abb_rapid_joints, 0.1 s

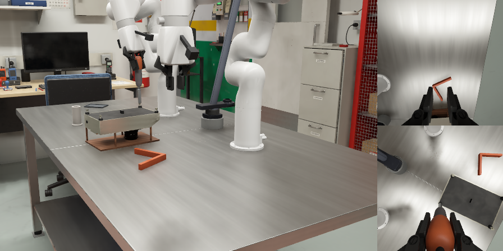R joints -88 31 133 128 -5 69 -70, 331 -52 293, -17 27 -95, 87 50 -1, 34. L joints 5 -15 -23 121 -6 73 -106, 441 481 290, 0 0 -100, 100 0 0, 25. Camera 983 1499 439, -48 -84 -23, -87 50 0
T_ROB_R: MoveAbsJ [-87.9,30.8,133.4,127.9,-4.6,68.8,-69.8], vmax, fine, tool0;
T_ROB_R: g_MoveTo 34.2;
T_ROB_L: MoveAbsJ [4.6,-14.8,-23.4,120.8,-6.4,72.8,-106.3], vmax, fine, tool0;
T_ROB_L: g_MoveTo 25.3;

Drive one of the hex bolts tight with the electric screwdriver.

T_ROB_R: MoveAbsJ [-87.7,30.6,133.0,128.4,-4.2,68.6,-70.0], vmax, fine, tool0;
T_ROB_R: g_MoveTo 0.3;
T_ROB_L: MoveAbsJ [4.7,-14.7,-23.4,120.7,-6.4,72.9,-106.2], vmax, fine, tool0;
